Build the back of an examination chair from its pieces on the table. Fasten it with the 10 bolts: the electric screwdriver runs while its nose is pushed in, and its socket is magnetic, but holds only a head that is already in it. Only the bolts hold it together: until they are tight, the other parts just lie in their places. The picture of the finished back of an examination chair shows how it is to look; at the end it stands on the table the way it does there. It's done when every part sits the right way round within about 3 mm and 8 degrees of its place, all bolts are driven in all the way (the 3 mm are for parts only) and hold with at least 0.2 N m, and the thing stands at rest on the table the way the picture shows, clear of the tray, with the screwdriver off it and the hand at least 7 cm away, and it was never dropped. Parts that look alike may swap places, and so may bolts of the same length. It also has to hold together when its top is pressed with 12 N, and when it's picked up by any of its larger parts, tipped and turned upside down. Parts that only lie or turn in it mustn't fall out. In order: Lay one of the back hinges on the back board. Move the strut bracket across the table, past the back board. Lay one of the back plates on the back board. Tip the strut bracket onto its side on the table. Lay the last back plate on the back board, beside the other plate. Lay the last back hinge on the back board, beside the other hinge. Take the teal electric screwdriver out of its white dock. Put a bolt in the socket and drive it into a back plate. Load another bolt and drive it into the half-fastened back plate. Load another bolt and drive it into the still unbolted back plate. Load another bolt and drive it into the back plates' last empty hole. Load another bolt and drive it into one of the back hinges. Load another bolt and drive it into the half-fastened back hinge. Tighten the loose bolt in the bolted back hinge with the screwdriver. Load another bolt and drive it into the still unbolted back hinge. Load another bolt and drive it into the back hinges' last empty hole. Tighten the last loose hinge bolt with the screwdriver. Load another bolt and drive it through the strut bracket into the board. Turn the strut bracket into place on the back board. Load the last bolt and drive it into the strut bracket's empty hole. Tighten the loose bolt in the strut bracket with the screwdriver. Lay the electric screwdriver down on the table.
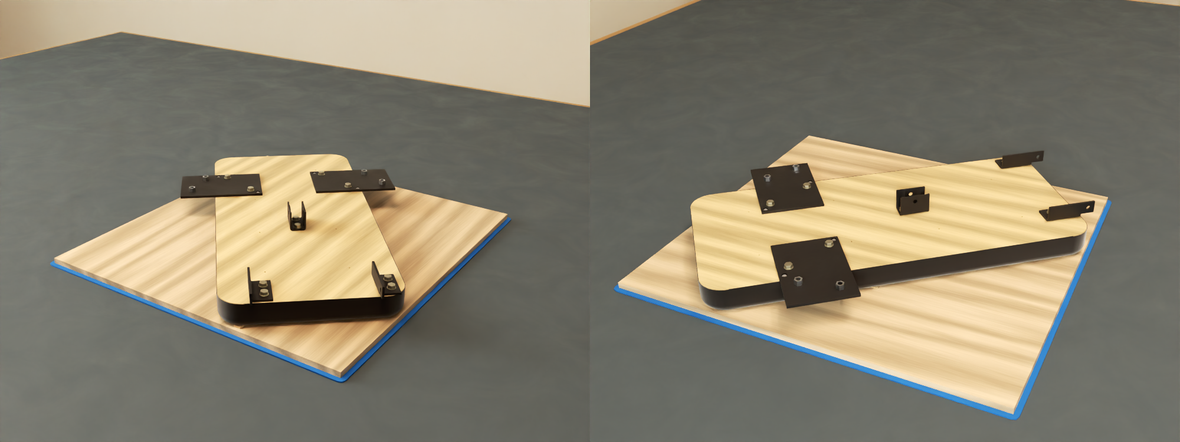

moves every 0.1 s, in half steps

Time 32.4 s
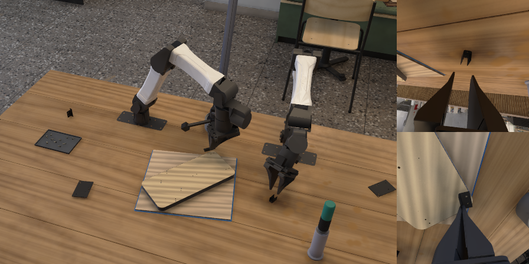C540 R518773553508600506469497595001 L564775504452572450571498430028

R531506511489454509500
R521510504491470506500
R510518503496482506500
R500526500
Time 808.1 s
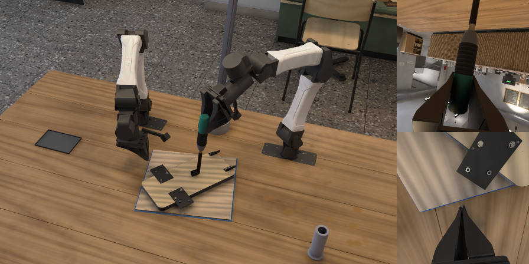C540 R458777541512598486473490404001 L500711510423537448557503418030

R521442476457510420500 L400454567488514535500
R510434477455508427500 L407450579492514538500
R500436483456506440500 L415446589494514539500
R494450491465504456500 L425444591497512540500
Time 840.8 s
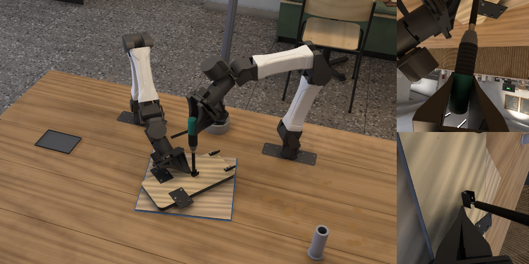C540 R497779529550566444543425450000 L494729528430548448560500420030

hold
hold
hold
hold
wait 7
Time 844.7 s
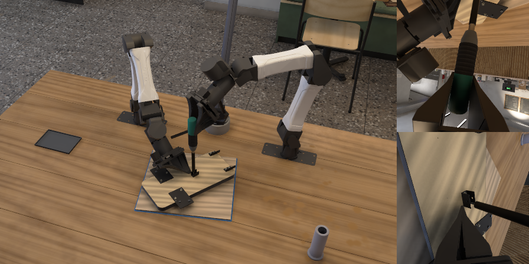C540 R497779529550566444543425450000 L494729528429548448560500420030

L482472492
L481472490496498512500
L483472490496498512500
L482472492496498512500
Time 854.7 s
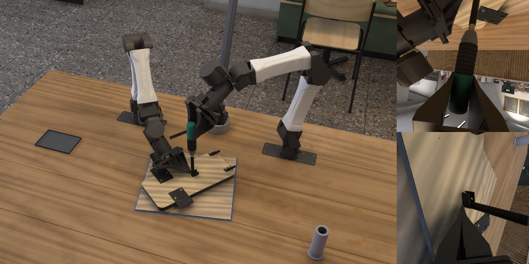C540 R497778529553561442540421454000 L493734527430549448560501420030

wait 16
L510524498501502491500
L534558503509502479500
L558596509515502464500
L581634514521504446500
R408684619 L594650518522504437500
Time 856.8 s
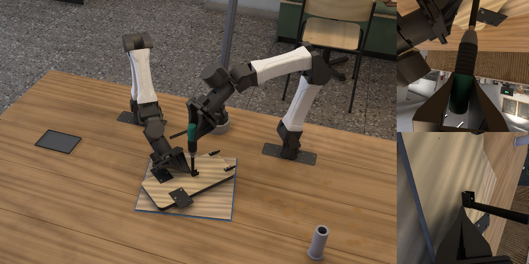C540 R497778529553561442540421454000 L494735527429551450559504420030

L593646522519504436500
R409686621566512557500 L592646523
R408686619
R408688619566514557500 L590646524
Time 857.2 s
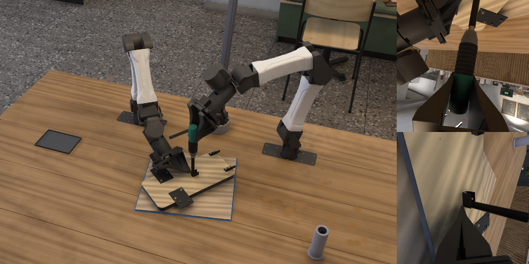C540 R497778530554561442540420454000 L495736526429550451559506420030

R409690621 L590646524
R409690621568514556500 L590646524
R409692621568514556500
R409692621 L589648527
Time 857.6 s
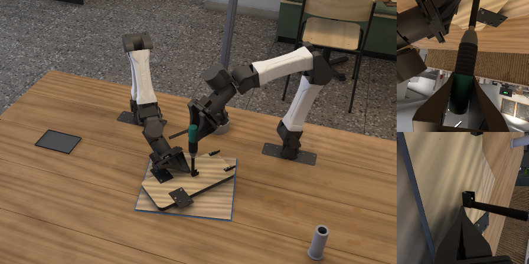C540 R497779530555559441539419455000 L495736526429550451560506420030

R407694622
R408696624571514557500 L590648526
R411696625570514556500
R411698625
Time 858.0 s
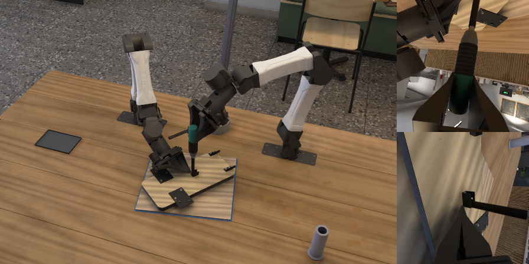C540 R497779530556557440537418457000 L495736526429550451560506420030

R409698626 L591650528
R409700626574514559500
hold
hold
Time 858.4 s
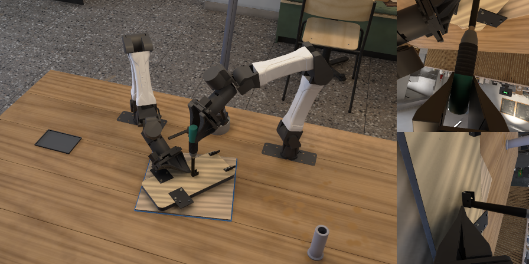C540 R497778530557555440536417458000 L495736526429550451560506420030

hold
hold
L591650528
hold
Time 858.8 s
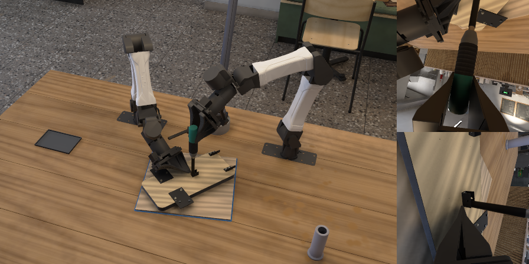C540 R497778530557555439536417458000 L495736527428550451560506420030

L590650526
hold
hold
hold
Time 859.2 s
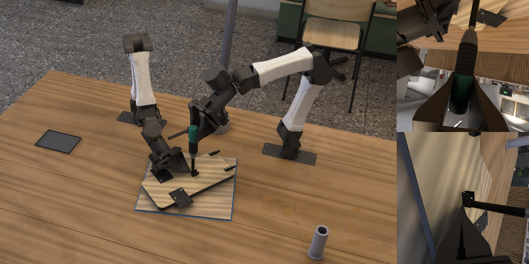C540 R497778530557555439536417458000 L495736526429550451560506420030

hold
hold
hold
hold
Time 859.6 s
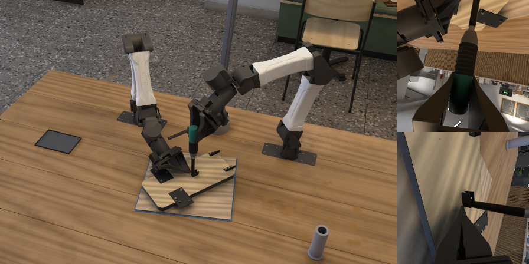C540 R497778530557555439536417458000 L495736526429550451560506420030

hold
hold
hold
hold
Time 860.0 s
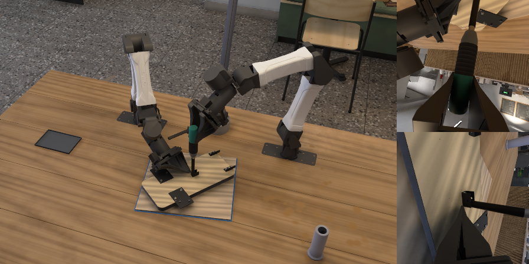C540 R497778530557555439536417458000 L495736526429550451560506420030

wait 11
L576626521515504442500
L548584513509502459500
L526540505504502479500
L508492499499500498500
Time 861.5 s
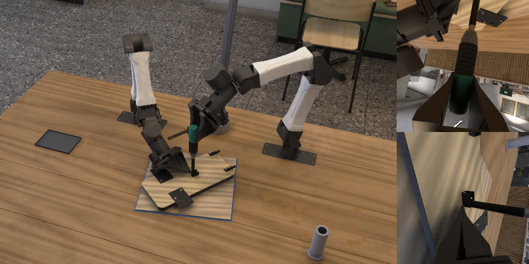C540 R497778530557555439536417458000 L495735526428548450560506420030

L498472496496500506500
L497474497499500507500
hold
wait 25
R409700628 L500480500
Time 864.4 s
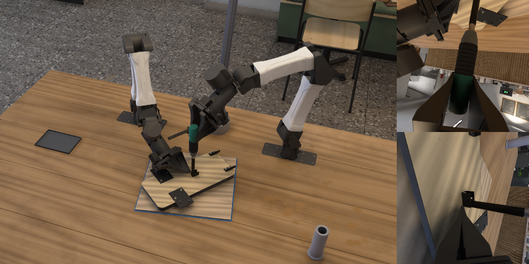C540 R497778530557555440536417458000 L495734526428547449560506420030

R411696627574512559500 L510492504496500506500
R414690623573512557500 L520502507494500507500
R418686622572512555500 L525506509492498507500
R419686624574510554500 L523508510491498506500
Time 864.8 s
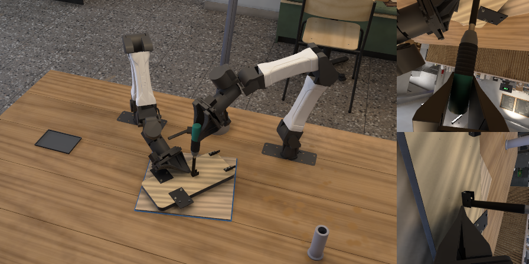C540 R497778530557555439536416458000 L497734527426542448560507420030

R421682623573510552500 L520508507493498503500
R424678622572508550500 L519520505496500495500
L524552505501502476500
L536590509507502454500
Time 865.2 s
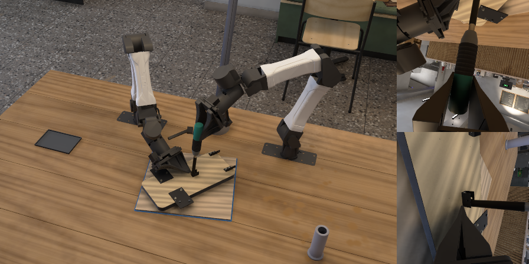C540 R496778530557555439536416458000 L498734528425540448559507420030

L558632515516504429500
R425678623 L574658517523504413500
L571654514525504414500
L555626508524504426500
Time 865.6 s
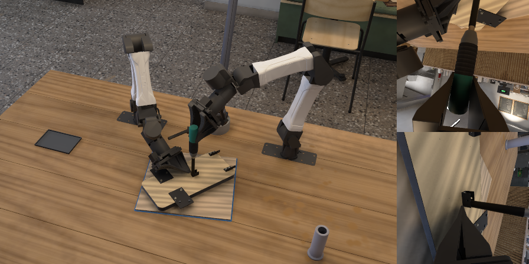C540 R496778530557555439536416458000 L495736526430550449561506421030

L519566494515506453500
L493518483510504477500
L491510484509502485500
L501514491
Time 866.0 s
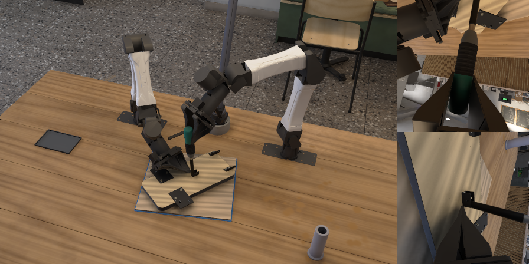C540 R496778530557555439536416458000 L491735523433556452561506421030

L522534502507504486500
L548568513509504475500
L585616528512504456500
L615650539513504443500
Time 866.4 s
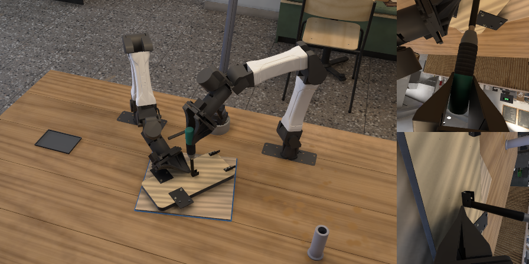C540 R496778530557555439536416458000 L493736524431554453559506420030

L627660541513502441500
L616640537508502451500
L573576524498498479500
L536522514491496499500
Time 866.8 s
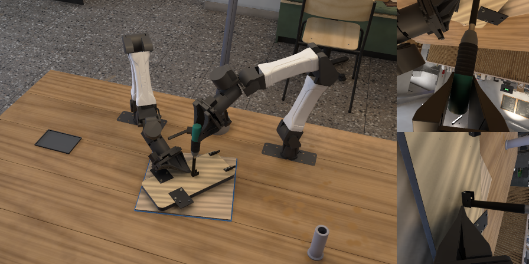C540 R496778530557555439536416458000 L498735527425543450559508419030

L523514508492496501500
L520518507496498495500
L523550508501500476500
L534590510507502454500
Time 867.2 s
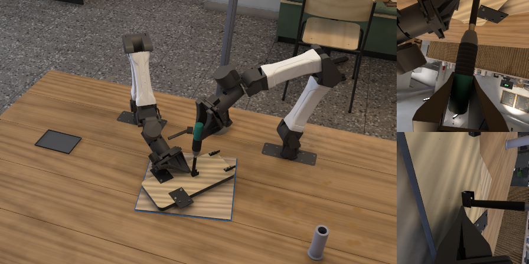C540 R496778530557555439536416458000 L498735529425540448559507420030

L555634514516502429500
L571662516525504412500
L568656513527504413500
L554626510524504426500
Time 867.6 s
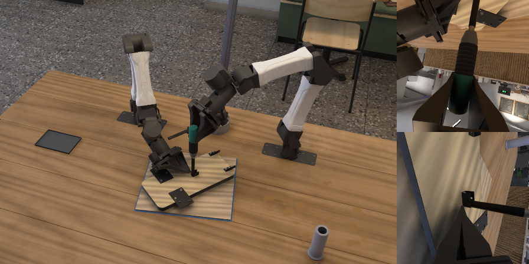C540 R496778530557555439536416458000 L494736526430551450561506421030

L518566497515504453500
L492520486511502478500
L490512487509502485500
L499514492
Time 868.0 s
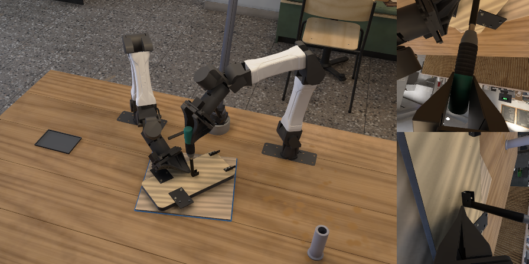C540 R496778530557555439536416458000 L491735523433556452561505421030

L522536502509504485500
L548570513510504477500
L587618527513504458500
L615652538513504443500
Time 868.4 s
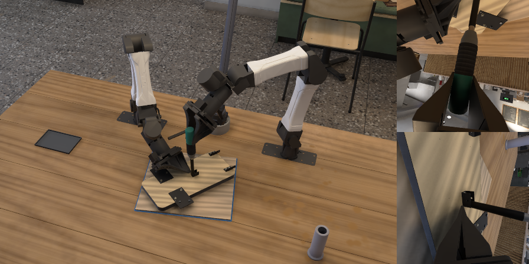C540 R496778530557555439536416458000 L493736524430554453559506420030

L624660540513502441500
L614640536507500449500
L574576524497498477500
L533520508491496499500
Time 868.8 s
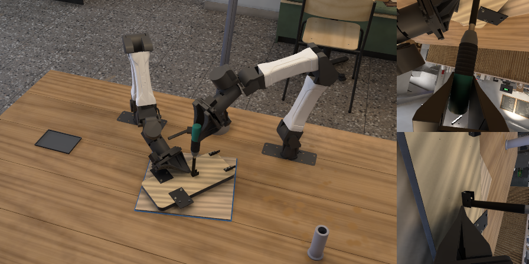C540 R496778530557555439536416458000 L498735527425543449559508420030

L509502501494498500500
L491486493497498499500
L481484486502498495500
L477484486504498494500
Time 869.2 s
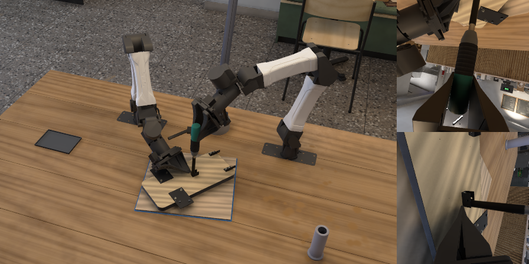C540 R496778530557555439536416458000 L496734526427545449560506420030

L482482488504498498500
L490482491
hold
hold
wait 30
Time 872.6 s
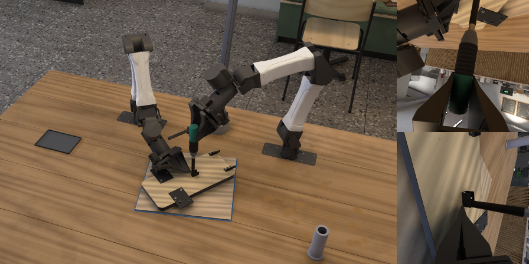C540 R496778530557555439536416458000 L495734526428547449560506420030

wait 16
L491474495499500507500
L490466496497500510500
L487460495499500513500
L493448499494500522500
L512426513484498545500
L531412522476496564500
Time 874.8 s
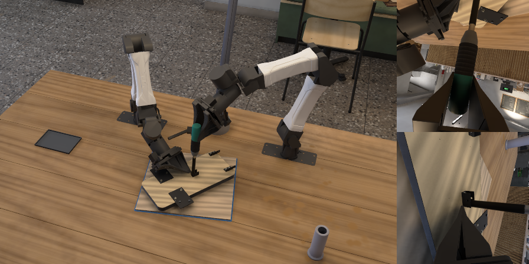C540 R496778530557555439536416458000 L498733528424539448559508420030

L524412521477496561500
L500414511483496544500
L468420496496498521500
L447430481507500501500
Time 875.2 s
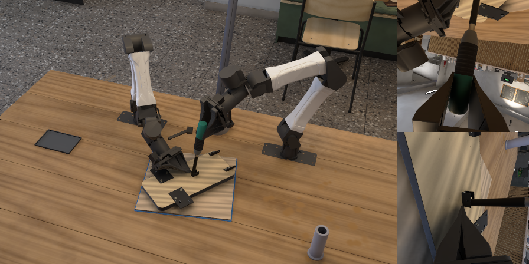C540 R496778530557555439536416458000 L500734529424535446560506420030

L429444469515502483500
L427458465520504475500
L441468466522504476500
L461470473518504486500
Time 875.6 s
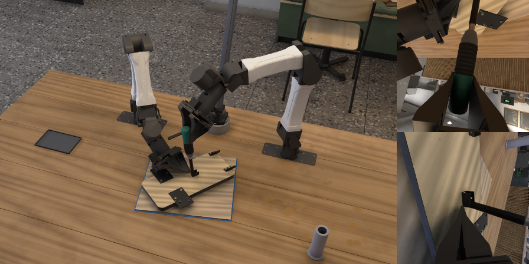C540 R496778530557555439536416458000 L489734523434560454560504420030

L486458486509502505500
L507448501495500526500
L521436520481498544500
L528430525474496552500
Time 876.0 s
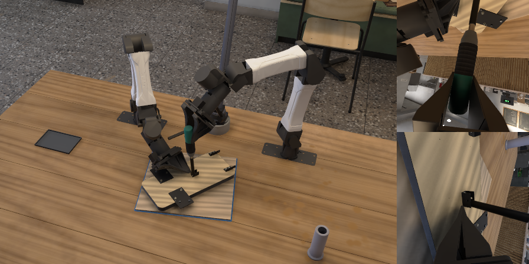C540 R496778530557555439536416458000 L493733524430553452559507420030

L511436517481498542500
L493442503
L484444498495500524500
L482444499
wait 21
L484440498
L487434499493500525500
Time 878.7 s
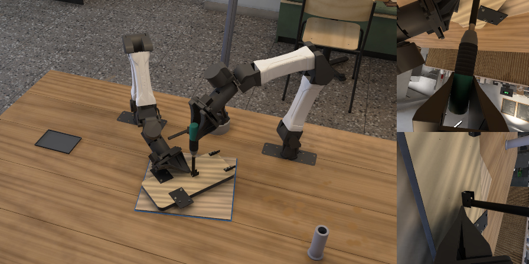C540 R496778530557555439536416458000 L495732526428548450559507420030

L511426511485498543500
L538418525476496564500
L542418528473496567500
L517422521481496553500
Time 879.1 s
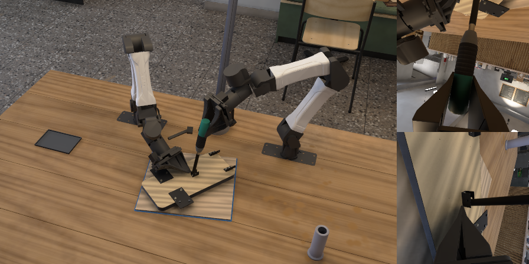C540 R496778530557555439536416458000 L503731531421528445559509420030

L476430504492498527500
L443436487503500503500
L419448470514504481500
L412464458524504469500
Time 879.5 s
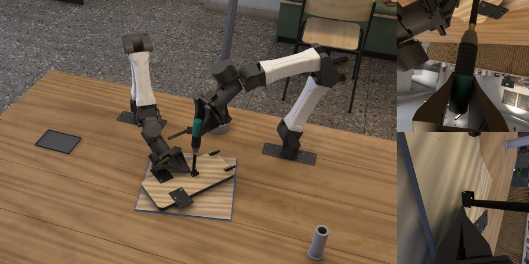C540 R496778530558555439536416458000 L496731528427545448559504420030

L423478454528502469500
L438486460527502476500
L468476474516502496500
L492460490503498518500
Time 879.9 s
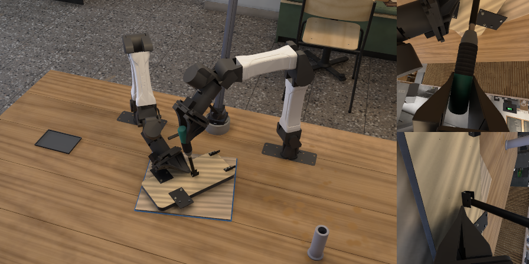C540 R496778530558555439536416458000 L488732521436564457559505419030

L517444510486496540500
L533436528474494558500
L528438525477496550500
L506448510
